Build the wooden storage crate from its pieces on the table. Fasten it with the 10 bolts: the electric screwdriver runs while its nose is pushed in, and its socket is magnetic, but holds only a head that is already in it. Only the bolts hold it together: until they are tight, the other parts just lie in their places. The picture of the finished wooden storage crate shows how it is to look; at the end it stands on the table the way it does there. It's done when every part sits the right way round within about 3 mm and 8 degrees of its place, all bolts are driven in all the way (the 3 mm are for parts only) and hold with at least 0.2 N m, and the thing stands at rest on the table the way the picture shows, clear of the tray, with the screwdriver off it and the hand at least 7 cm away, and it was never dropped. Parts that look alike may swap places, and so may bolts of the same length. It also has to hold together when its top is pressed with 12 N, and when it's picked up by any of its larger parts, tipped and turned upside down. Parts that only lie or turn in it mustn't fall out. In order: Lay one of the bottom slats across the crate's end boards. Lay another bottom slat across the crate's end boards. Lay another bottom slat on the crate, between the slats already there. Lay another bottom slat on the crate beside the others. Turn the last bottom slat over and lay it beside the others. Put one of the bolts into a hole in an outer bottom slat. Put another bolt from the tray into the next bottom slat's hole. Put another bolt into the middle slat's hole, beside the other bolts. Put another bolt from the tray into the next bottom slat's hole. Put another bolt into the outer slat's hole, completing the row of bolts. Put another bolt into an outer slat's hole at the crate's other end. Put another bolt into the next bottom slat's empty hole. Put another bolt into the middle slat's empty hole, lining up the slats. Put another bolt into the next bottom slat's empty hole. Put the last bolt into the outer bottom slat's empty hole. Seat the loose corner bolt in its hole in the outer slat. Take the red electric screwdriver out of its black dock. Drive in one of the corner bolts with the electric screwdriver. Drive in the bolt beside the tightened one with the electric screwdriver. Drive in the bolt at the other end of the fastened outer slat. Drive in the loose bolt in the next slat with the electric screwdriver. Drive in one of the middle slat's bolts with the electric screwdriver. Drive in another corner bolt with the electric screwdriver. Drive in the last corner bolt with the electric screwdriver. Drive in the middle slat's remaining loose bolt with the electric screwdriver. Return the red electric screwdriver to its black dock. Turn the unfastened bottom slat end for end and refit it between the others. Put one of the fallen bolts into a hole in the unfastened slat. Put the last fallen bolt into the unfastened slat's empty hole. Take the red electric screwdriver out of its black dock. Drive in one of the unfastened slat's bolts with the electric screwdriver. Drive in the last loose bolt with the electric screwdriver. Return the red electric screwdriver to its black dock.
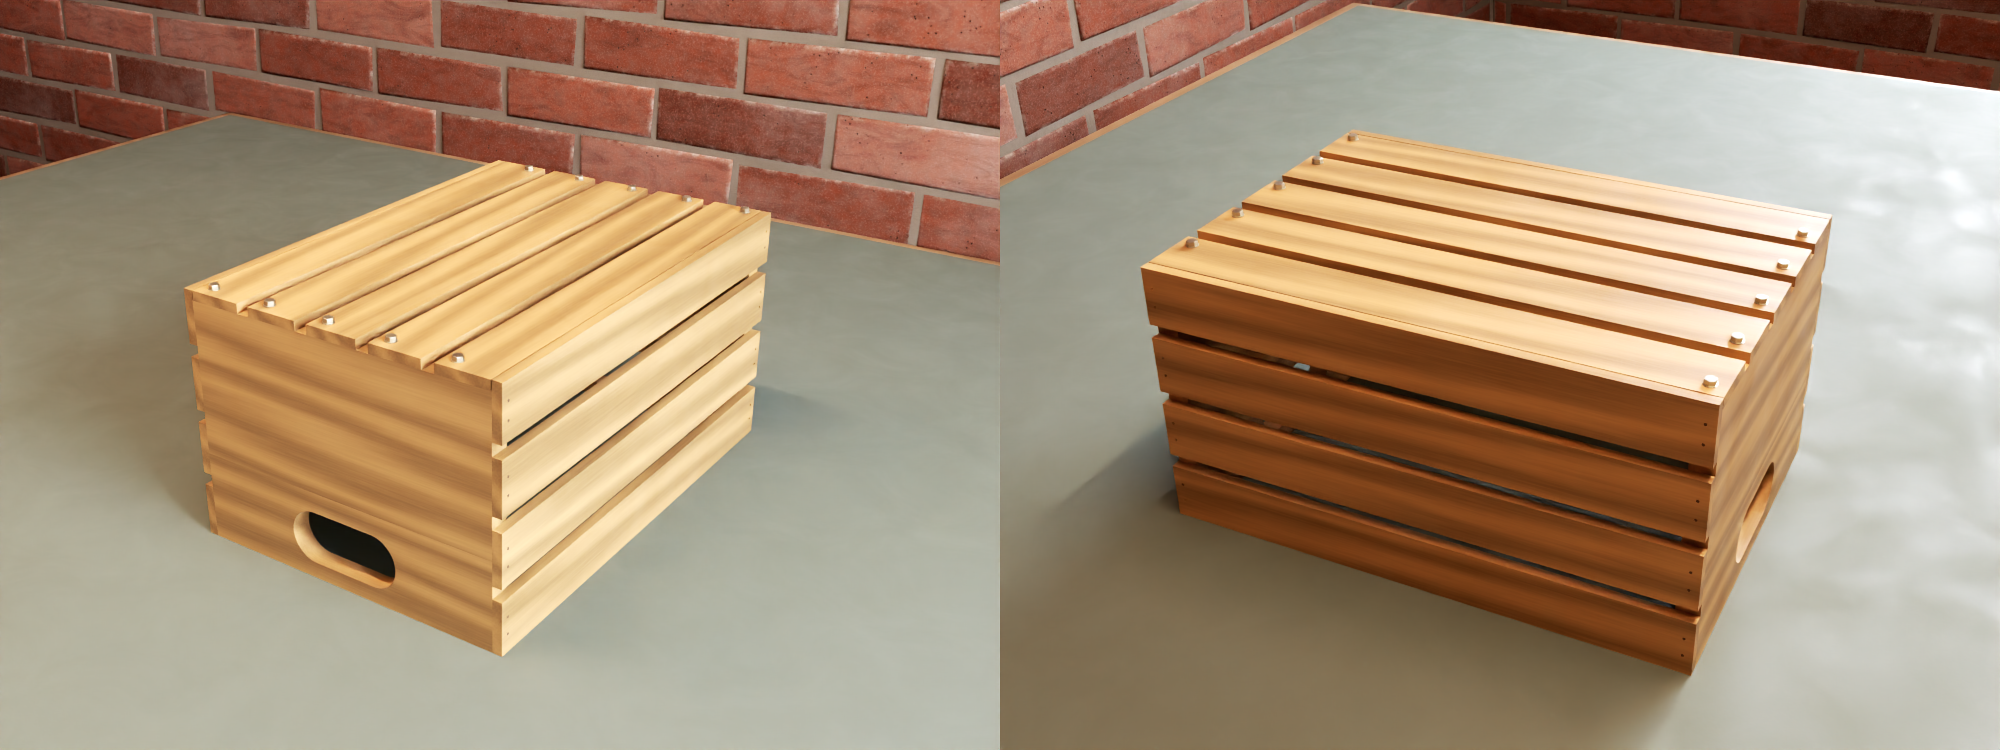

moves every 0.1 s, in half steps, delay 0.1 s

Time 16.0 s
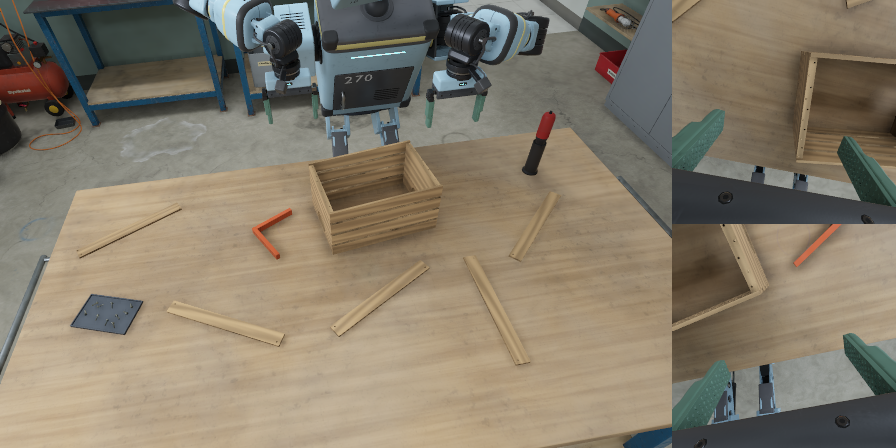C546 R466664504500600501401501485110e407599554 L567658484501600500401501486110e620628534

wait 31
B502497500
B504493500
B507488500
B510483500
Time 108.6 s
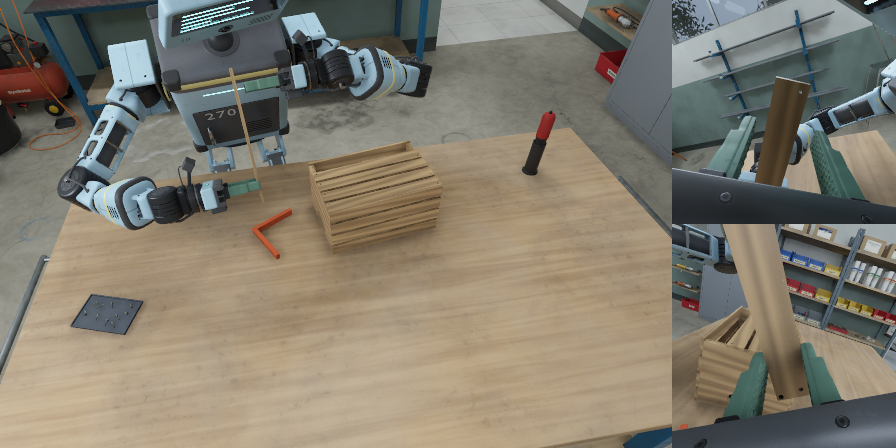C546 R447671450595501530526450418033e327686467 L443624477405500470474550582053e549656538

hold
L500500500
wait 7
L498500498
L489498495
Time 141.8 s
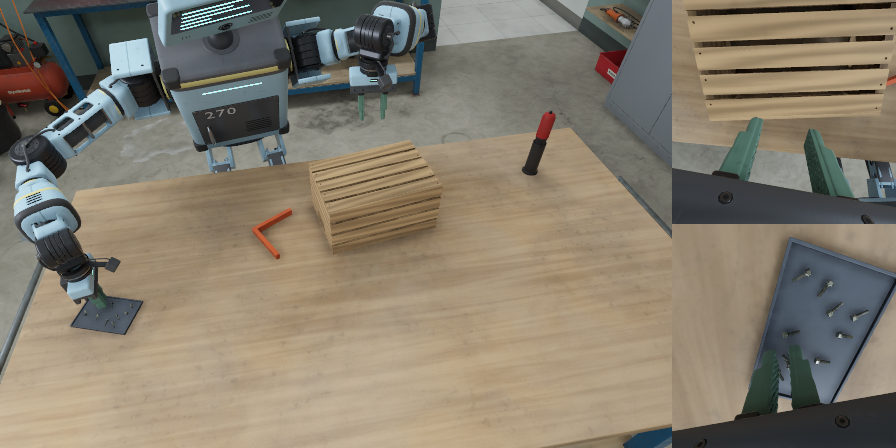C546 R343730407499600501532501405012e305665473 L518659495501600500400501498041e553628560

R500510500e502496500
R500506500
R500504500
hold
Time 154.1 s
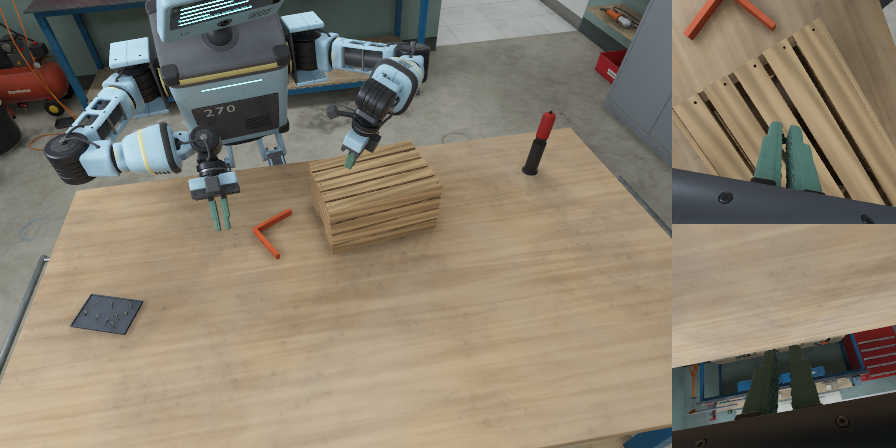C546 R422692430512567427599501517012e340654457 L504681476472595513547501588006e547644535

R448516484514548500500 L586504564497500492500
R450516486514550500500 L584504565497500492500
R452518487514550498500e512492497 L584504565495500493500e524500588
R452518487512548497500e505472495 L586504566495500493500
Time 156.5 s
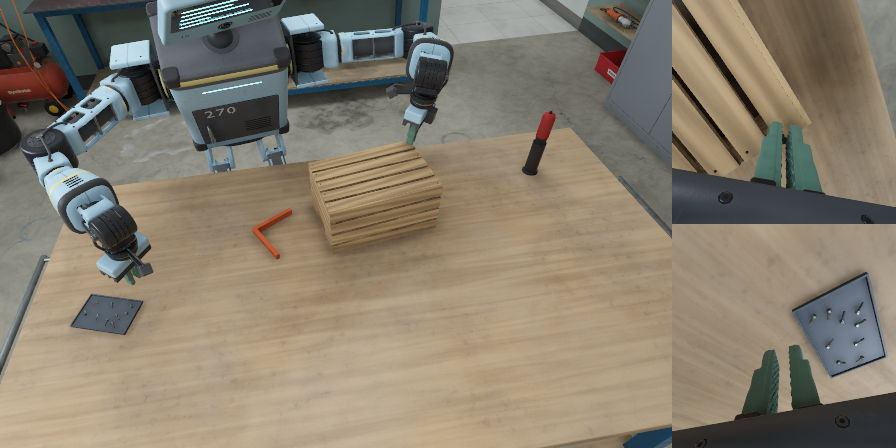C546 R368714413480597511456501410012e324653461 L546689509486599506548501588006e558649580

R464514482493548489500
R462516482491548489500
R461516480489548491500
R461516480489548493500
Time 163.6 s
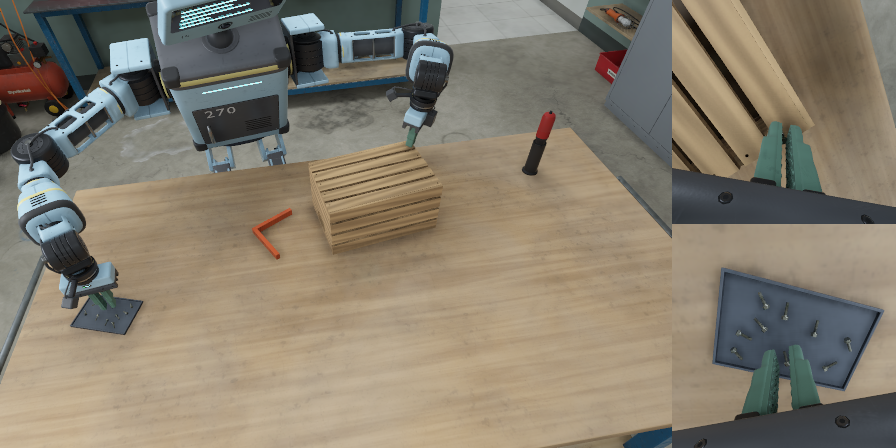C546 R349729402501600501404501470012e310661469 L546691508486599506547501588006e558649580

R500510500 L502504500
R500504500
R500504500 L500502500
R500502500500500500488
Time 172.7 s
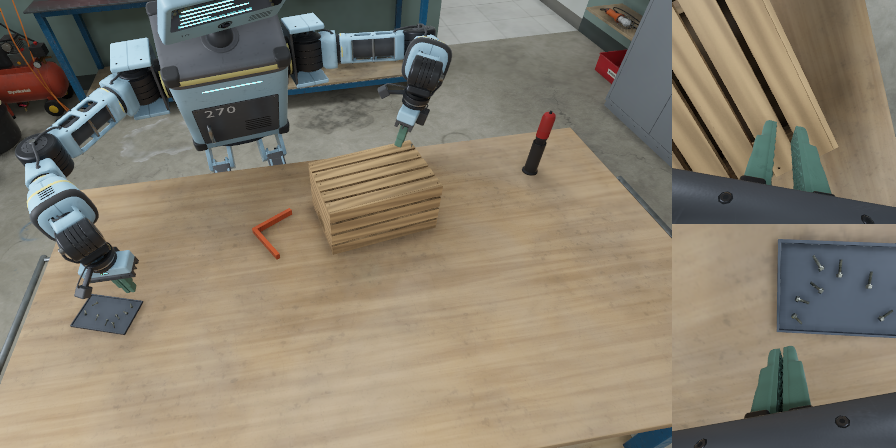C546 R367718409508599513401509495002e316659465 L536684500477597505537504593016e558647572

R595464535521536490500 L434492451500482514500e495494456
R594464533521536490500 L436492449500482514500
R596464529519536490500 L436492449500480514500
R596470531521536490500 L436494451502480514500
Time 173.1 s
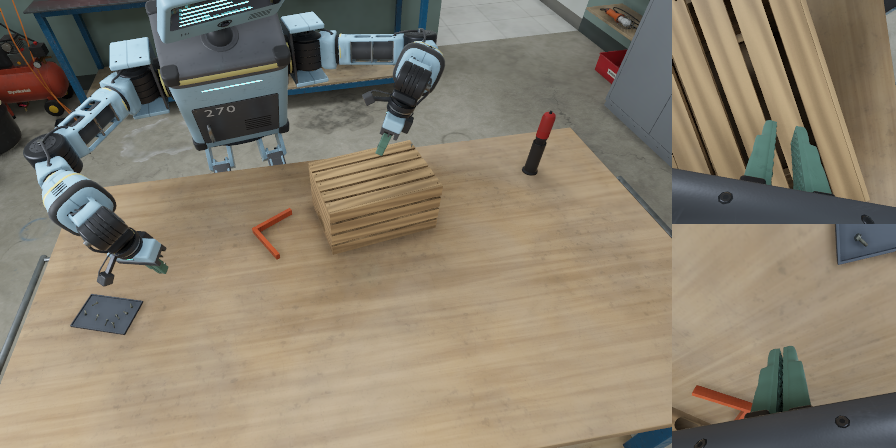C546 R388710416521595524404515524002e324657462 L521683488467594501524507597016e557647562

R596464531521536490500 L438490449500482516500
R596462531519536490500 L438492449500482514500e489496457
R596462531519536490500e529498491 L436492449500482514500
R596464531521536490500 L436490449500482514500
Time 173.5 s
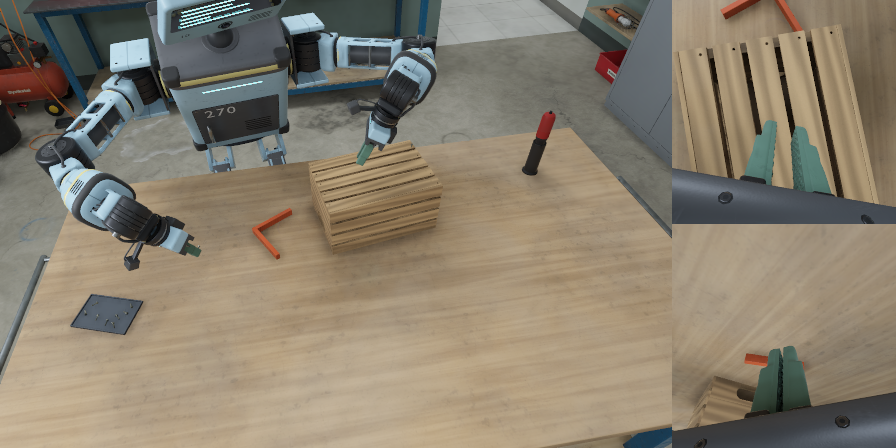C546 R409702423535589531416515552002e332658459 L507681477457590497508508599016e555647552

R596462529519536490500 L436490449500482514500
R596468531519536490500 L438492449500482514500
R598464529521536490500e532496494 L438490449500482514500
R598462529521536490500 L436492449500480516500e479498460
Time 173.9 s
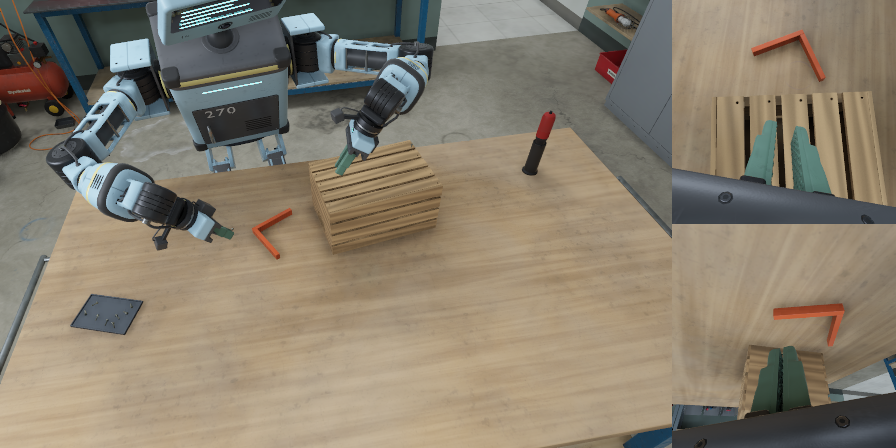C546 R430694430550581532435511575002e339658457 L493679466448585490494508600016e551647542

R592462528519536490500e532494496 L436490449500480516500
R585466524517534490500 L438488449500482514500e477498458
R567480520515526492500 L438494449502482514500
R546476513509518493500 L437484447500482514500
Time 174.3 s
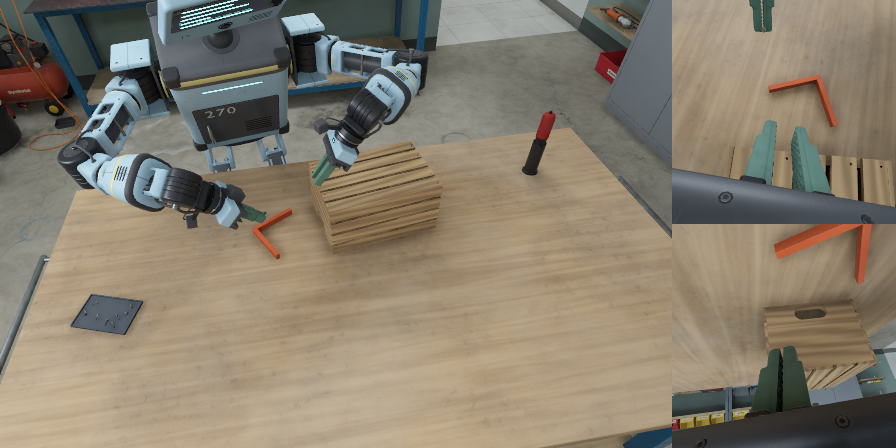C546 R450687436563573528456502590002e347657456 L479677454441579483479505598016e546647532

R525490505504510498500 L438490451500482514500
L438492451500482514500e472498463
R502500500 L443502456499486510500
L450514466499490506500
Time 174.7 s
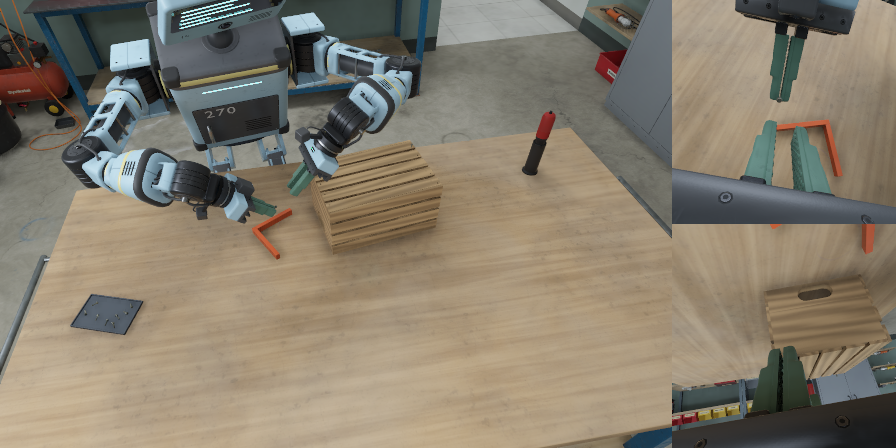C546 R455685437566571526462501593002e350656456 L465674443436572475466502594016e540647523

L463522478500494504500
L477518489
L487512495
hold
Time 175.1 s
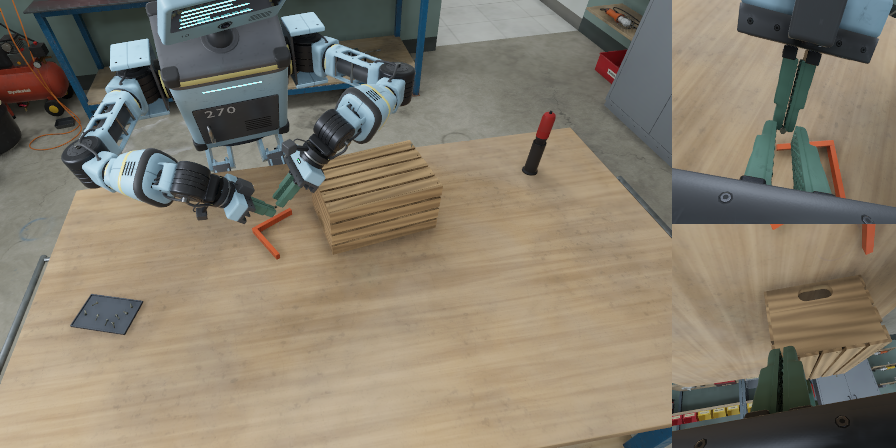C546 R455685437566571526462501593002e350656456 L458678439435571473462501593016e535649518

L500502500
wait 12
L498504498
L492510497
L489512495500498500500
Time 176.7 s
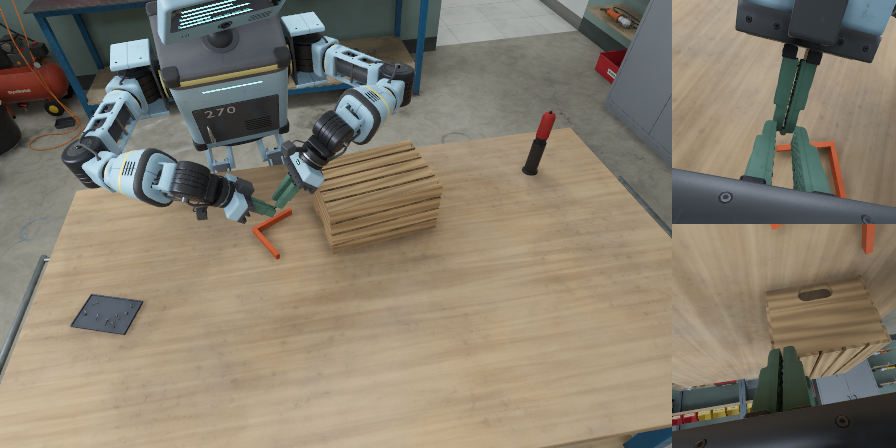C546 R454685437566571526462501593002e350656456 L457679439435571473462501593016e535650518

L492510497
hold
L498502500
L498502498
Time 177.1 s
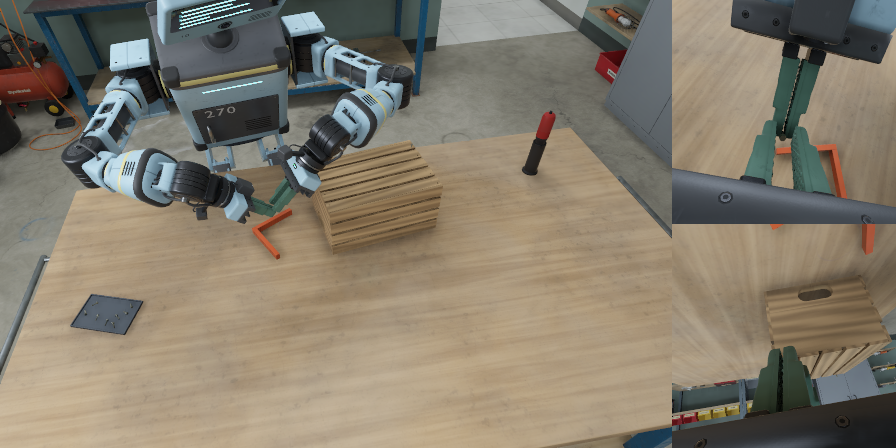C546 R454685437566571526462501593002e350656456 L456681438435571472462501592016e534651517

hold
hold
L500500500500500500484
hold
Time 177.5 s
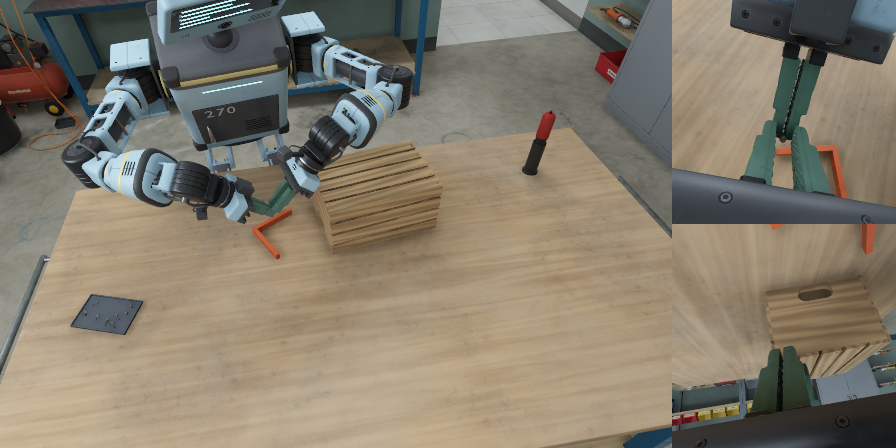C546 R454685437566571526462501593002e350656456 L455681438435571472462501592016e534651517

hold
hold
hold
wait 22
R500500500500500500514
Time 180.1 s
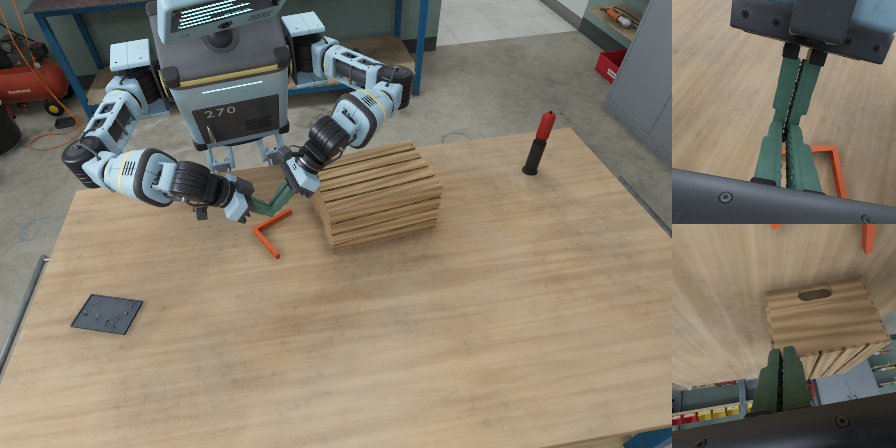C546 R454685437566571526462501593002e350656456 L455681438435571472462501592006e534651517

hold
hold
hold
R496496498 L504496504
R481486494 L519486510e514488513
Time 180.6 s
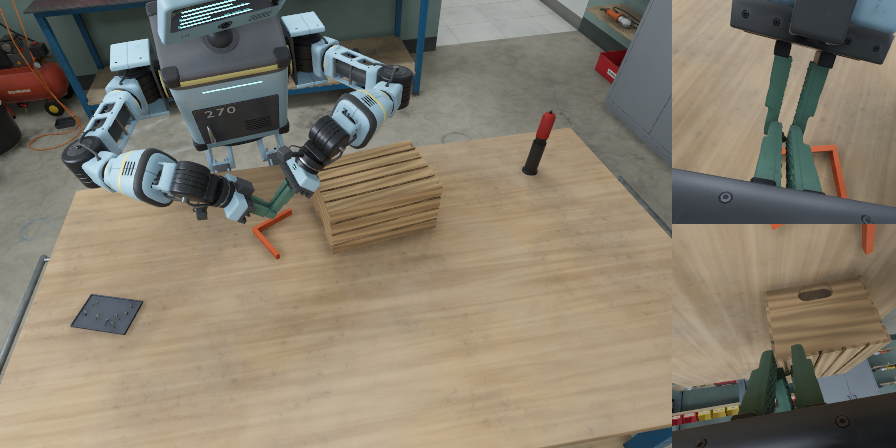C546 R454685437566571526462501593016e350656456 L455681438435571472462501592006e534651517

R462482486498496502500e476488501 L539480520502500496500
R437496477493488507500 L561488537503500490500
R418512469489482509500 L578498549505502487500
R408532468487478512500 L589506554508502485500
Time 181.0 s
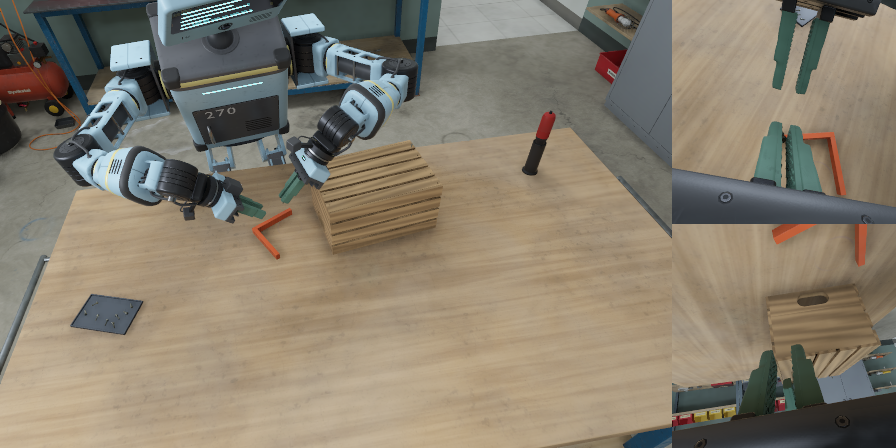C546 R446683434563573527458502591016e345654456 L463678442438574472461502592006e539647522

R407534467485476512496 L589504556508500483500e537486558
R407536467483476512500 L589504556508500483500
R407536467483476512500 L589506556508500483500
R406542467486476514500 L589512558510500483500
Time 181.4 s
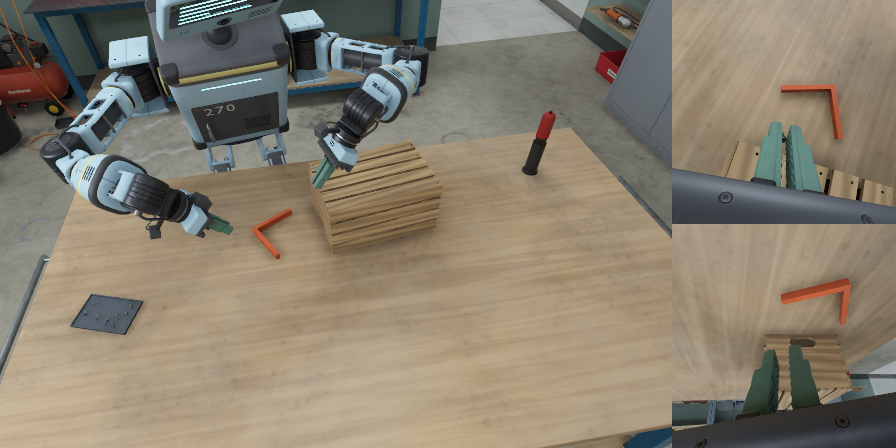C546 R426689426552581528443509582012e337653458 L483679455447582476462502592006e547645535

R407532465484476514500 L589502556508500481500
R407532467484476514500 L589502556506502481500e523488558
R407534467486476514500 L589502558506502483500
R405534465486476514500 L589502558508500483500
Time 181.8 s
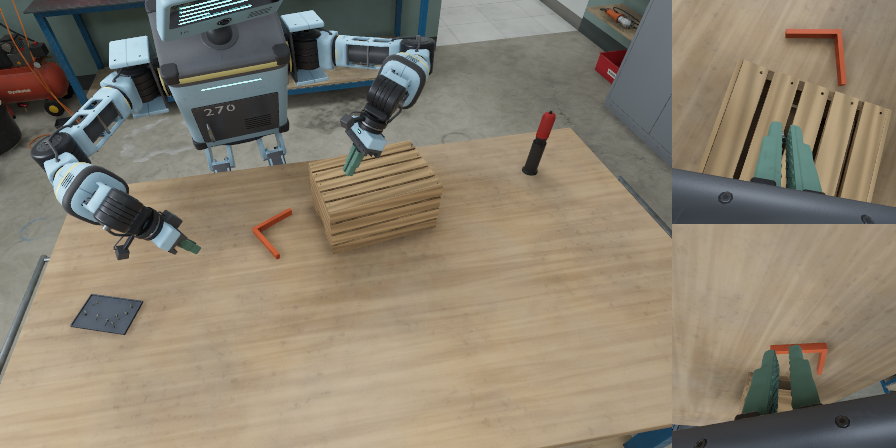C546 R405697419539588526428511568012e330655460 L503681467459589481462502593006e553644548

R407534463483476512500e473496507 L591502556508500483500
R407536463483476512500 L589504556508500483500e512498553
R407534465484476514500 L591504556508500483500
R407532465484476514500 L591502554508500481500
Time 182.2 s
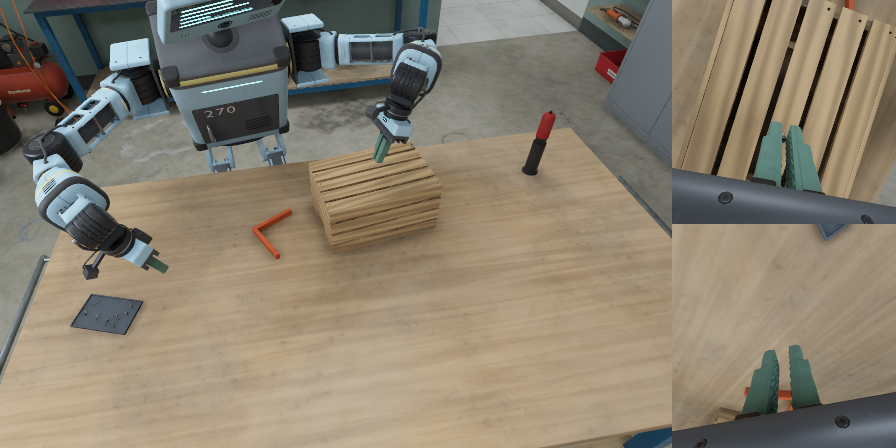C546 R385705411526594522415511552012e324655462 L523681480470594487462501593006e557645561

R407538465486476514500 L589504554508500483500
R407534463485476512500 L582502551506500483500
R407532463483476512500 L572508546506500485500
R407532463484476514500 L548518531505500491500
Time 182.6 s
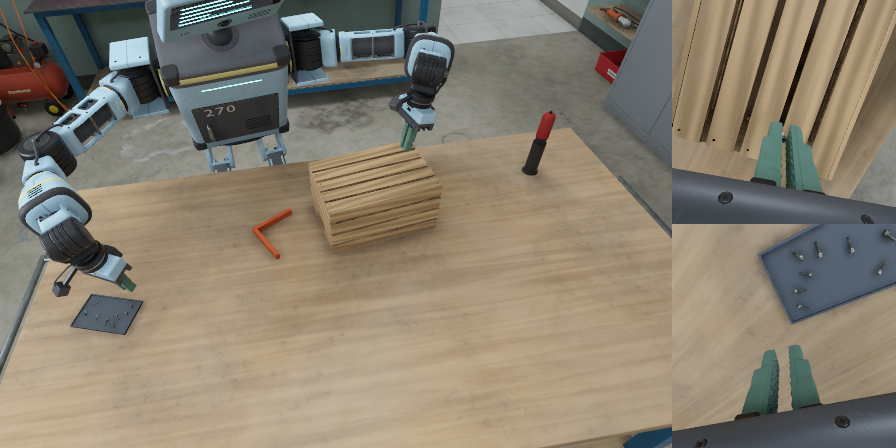C546 R365712403514598514406508534012e319656464 L542682492482598492462501593006e558645572

R411534464484476514500 L526526515502500496500
R422538467485480512500 L511528505
R441540475489484507500e490508503 L502524502500500498500
R468540486495492505500
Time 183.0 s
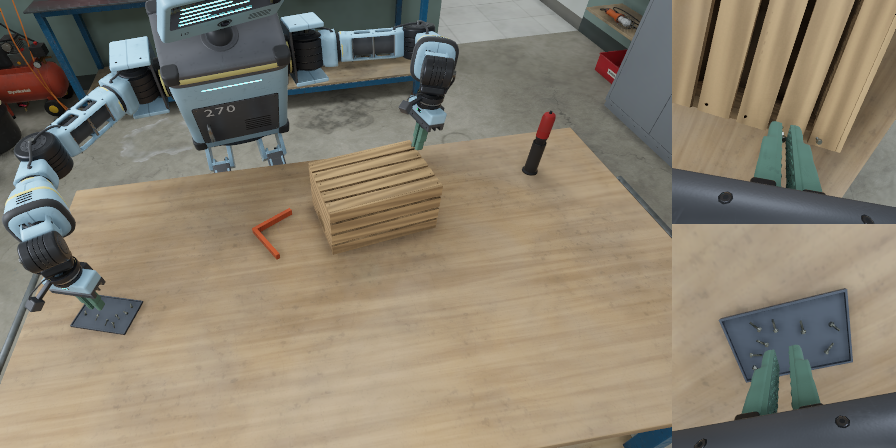C546 R347719396504600504402503519012e315658466 L549686497487599494463501593006e558647576

R489532495498498502500
R500516498
hold
hold
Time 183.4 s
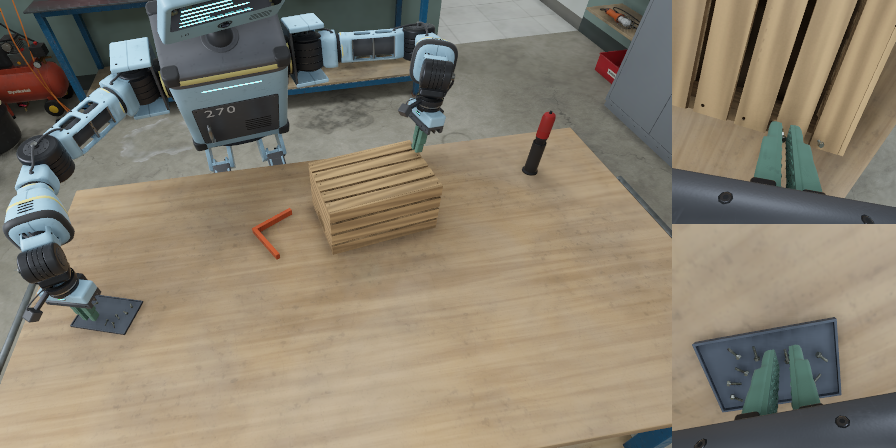C546 R341727393501600501401501513012e316660466 L550688497487599494463501593006e558648576

hold
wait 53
L500504500
L502510498
L502510500
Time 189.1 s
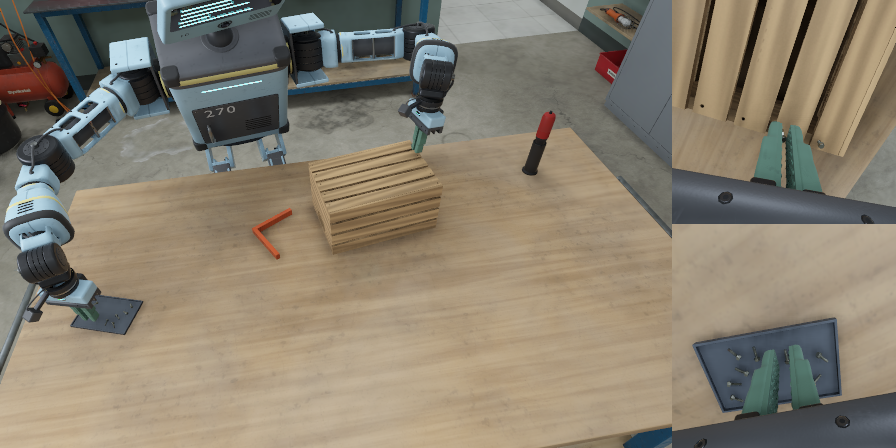C546 R341727393501600501401501513012e316660466 L549689497487599494463501593006e558648576

L500506500
R500512502
R500526502500502500500 L500502500
R500524500 L500504500
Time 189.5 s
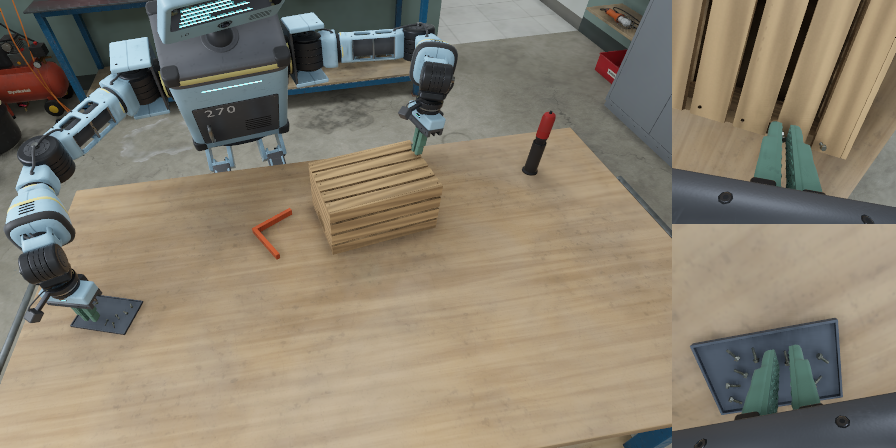C546 R341729393501600501401501513012e316661466 L550690497487599493463501593006e558648576

R500514500500502500500
R500508502 L500502500
L500502500
R500502500
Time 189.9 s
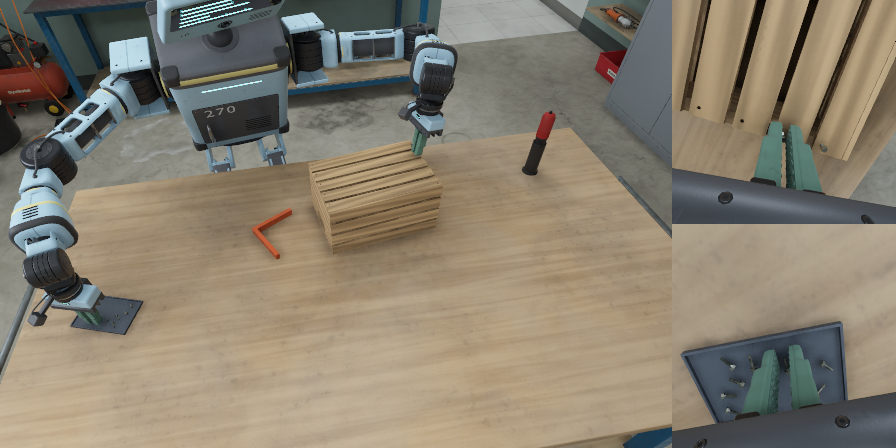C546 R341732394501600501401501515012e316663466 L550691497487599493463501593006e558648576

R500502498500500500488 L500502500
hold
R500500500
hold
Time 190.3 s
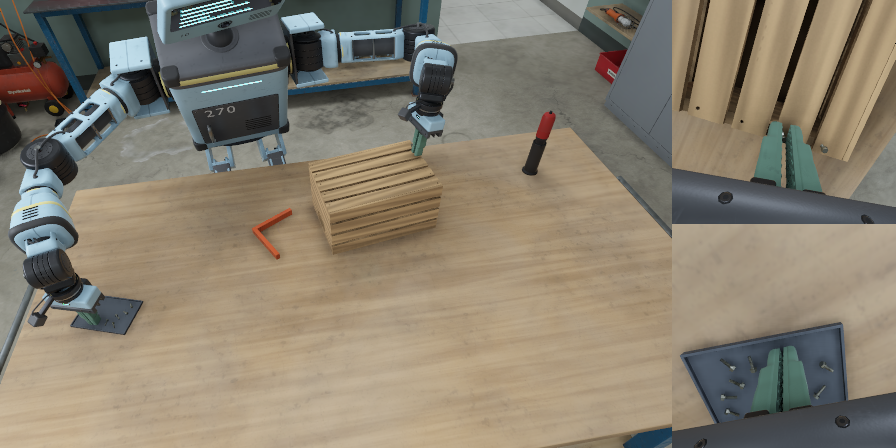C546 R341732393501600501401501515002e316663466 L550691497487599494463501593006e558648576

hold
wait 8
L500502500
L500504500
L500504500
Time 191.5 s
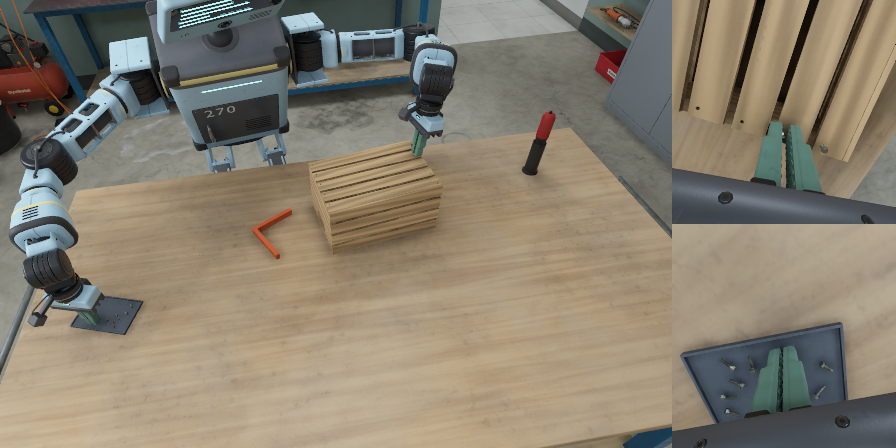C546 R341732393501600501401501515002e316663466 L550691497487599494463501593006e558648576

L500504500500500500514
L500502500500500500510
hold
hold
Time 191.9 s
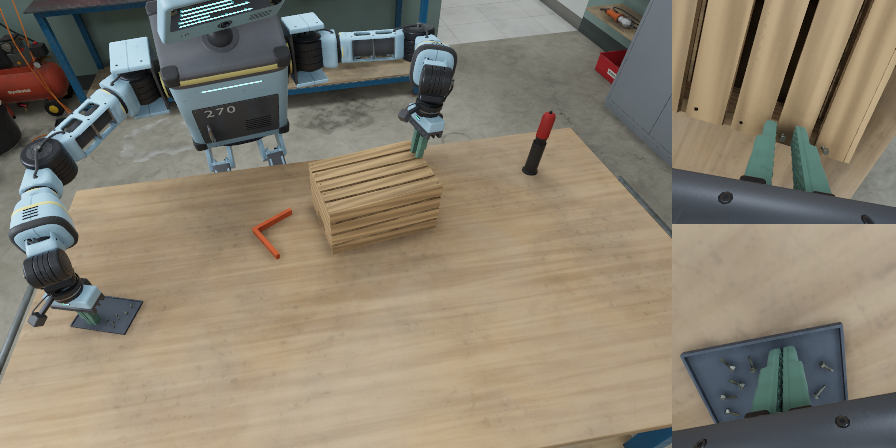C546 R341732393501600501401501515002e316663466 L550692497487599494463501593016e558648576

R502492502 L500496500
R504470504 L500484500
R519454508502506498500 L491472495500500502500
R553452522509514493500 L474468485498500504500e500484484
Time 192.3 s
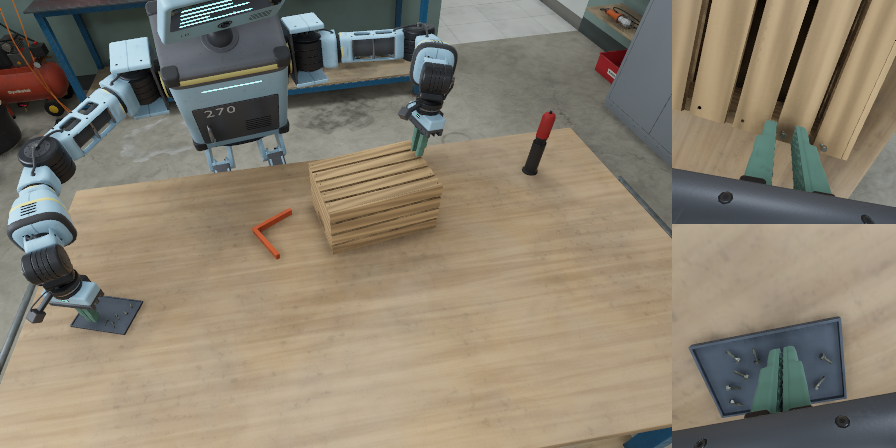C546 R342727394501600501401501515002e315662466 L549690497487599494463501593016e558648576

R580456533515520488500 L457472473497500508500
R595462537517522488500 L443482462495500513500
R600470543517524488500 L437492459495500513500
R601466541516524486500e517492488 L435492457495500513500e496492464
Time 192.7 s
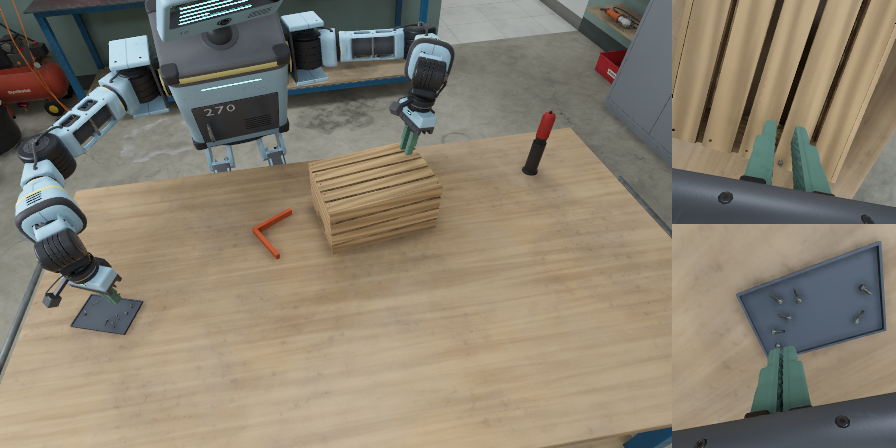C546 R360718401510599510405506531002e318658465 L539684490480598491462501593016e558646571

R601464541516524486500 L433490458493500513500
R601462539516526486500 L433488458493500513500
R601460537516526486500 L435490457494500515500
R601468539518524486500 L435494457496500515500
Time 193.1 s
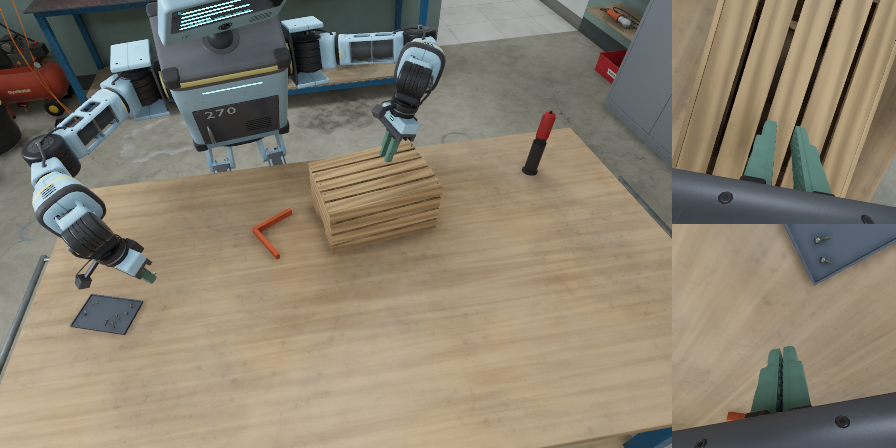C546 R382710410522596519414510549002e322657462 L524682481471595487463501593016e557644563

R601466539516524486500e529494489 L435492457495500513500
R599464537516524486500 L433492460493500513500
R599464537516524486500 L435492459493500513500e490496463
R599466537516524486500 L435492459495500513500
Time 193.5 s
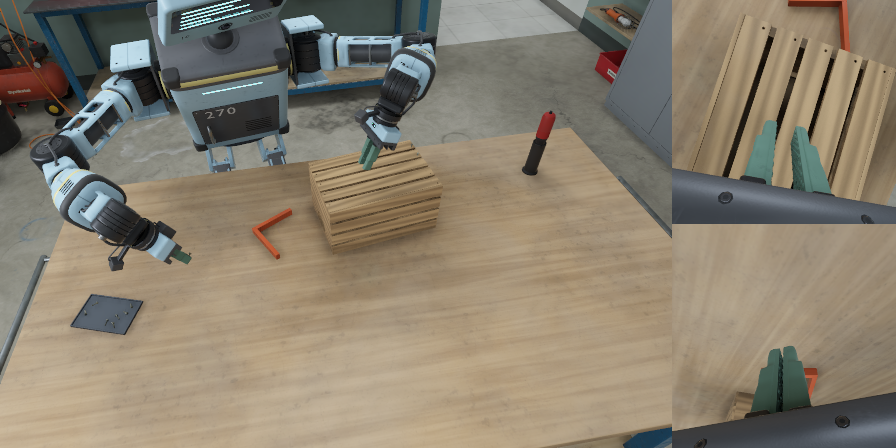C546 R404703418536590526425511566002e329657460 L510681471462591483462501593016e555645553

R599464537515526488500 L435492457496500515500
R601466539517526488500 L433494460494500515500
R603464536516524486500 L435490459493500513500e483498460
R601464537516524486500 L435490457493500513500
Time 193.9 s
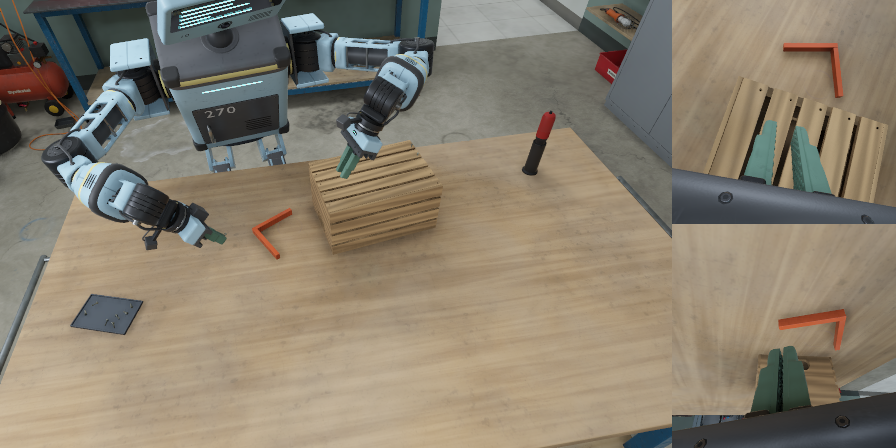C546 R426695427549583528441508580002e337657458 L495679462453586480462501593016e552645544

R597462535514524486500e536494494 L434488455493500513500
R594464533514524486500 L435488457493500513500
R584468530513522488500 L435490459495500513500
R561478523509516491500 L437492457496500515500e473502457
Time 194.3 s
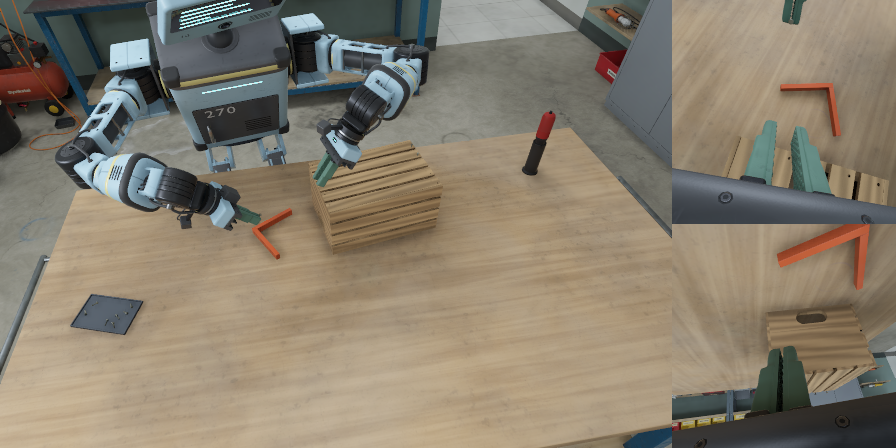C546 R447687435561574528456502590002e346656456 L480676452445580477462501593016e547645534

R536486514505510493500 L435492457493500513500
R515496506 L435492459493500513500
L437500463495500511500
L448510470497500508500
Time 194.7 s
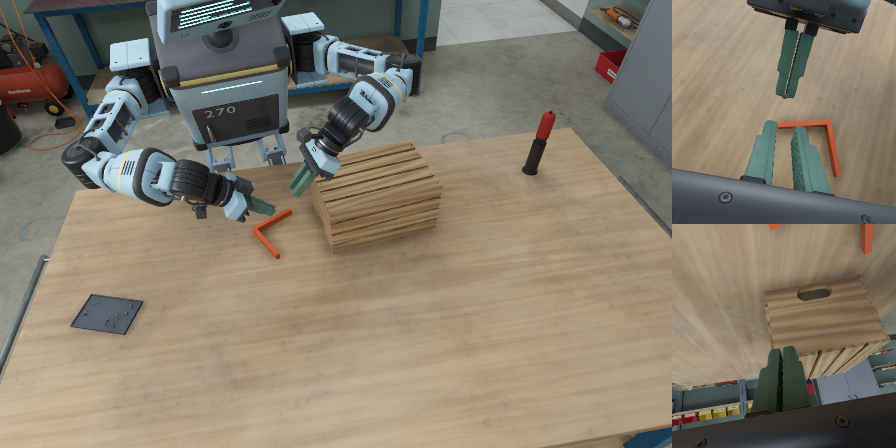C546 R454685437566571526462501593002e349656456 L466675443437573474463501593016e540646524

L459518479
L472518487498498502500e488504487
L485514494
hold
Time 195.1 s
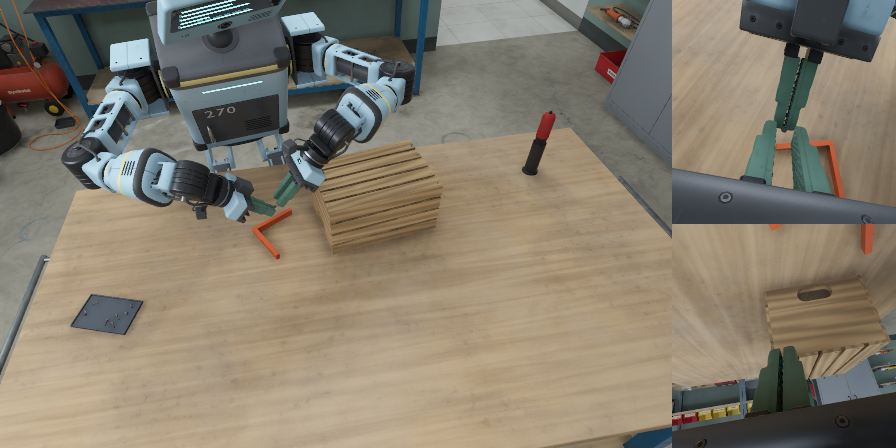C546 R454685437566571526462501593002e349657456 L458678439435571473462501592016e535648518

L500502500
L500500500
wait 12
L496504500
L490508499
L486512500
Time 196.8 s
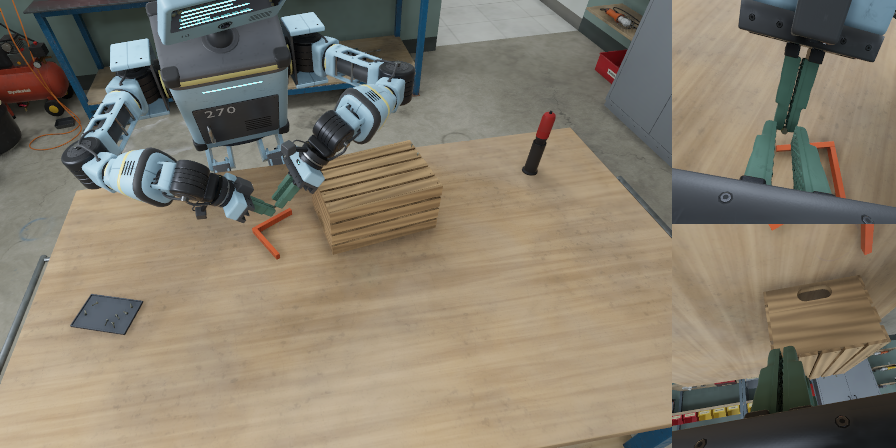C546 R454685437566571526462501593002e349657456 L458679439435571472462501592016e535649518

L490508499
L496504498
L498502498
L498504498
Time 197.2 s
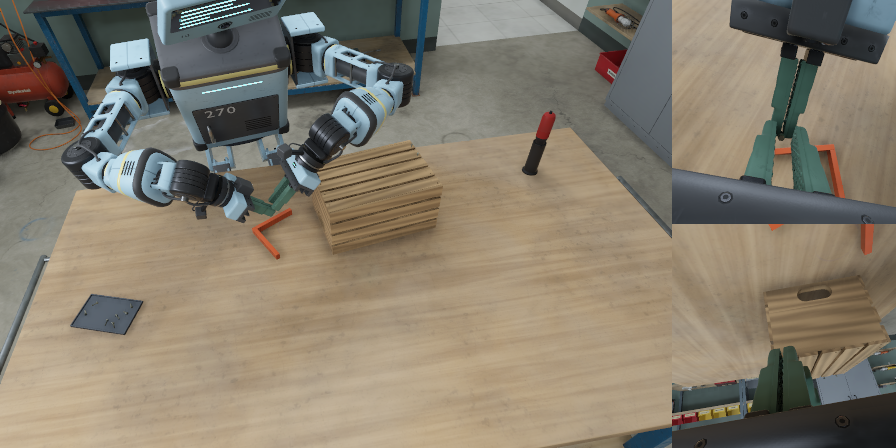C546 R454685437566571526462501593002e349657456 L455681439435571472462501592016e534649517

hold
hold
L500500500498500500484
hold
